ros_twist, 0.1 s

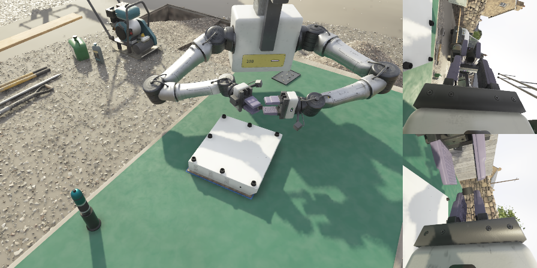R 491 -118 215, 87 50 0, 0 0 100, 18. L 482 -69 215, -1 -100 0, 0 0 100, 36. Base. Camera 1295 -343 878, -71 2 -70, 4 100 -1

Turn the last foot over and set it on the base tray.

right_twist: {linear: {x: 0.000, y: 0.000, z: 0.000}, angular: {x: 0.00, y: 0.00, z: 0.00}}
right_gripper: {position: 0.000}
left_twist: {linear: {x: -0.008, y: -0.031, z: -0.006}, angular: {x: 0.00, y: 0.00, z: 0.00}}
left_gripper: {position: 0.036}
cmd_vel: {linear: {x: 0.000, y: 0.000}, angular: {z: 0.00}}
